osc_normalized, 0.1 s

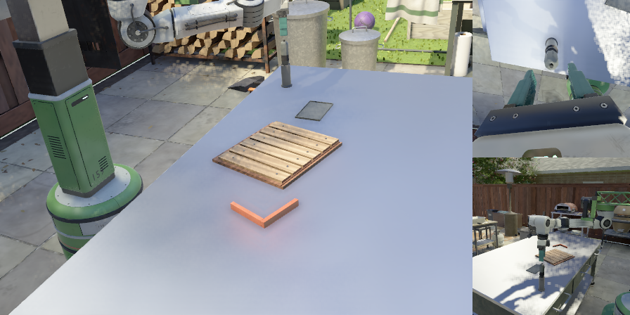R 574 590 997, 0 0 -100, 39 -92 0, 58. Base. Camera 1344 -1214 1559, -44 75 -50, 89 45 -10

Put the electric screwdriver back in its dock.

done
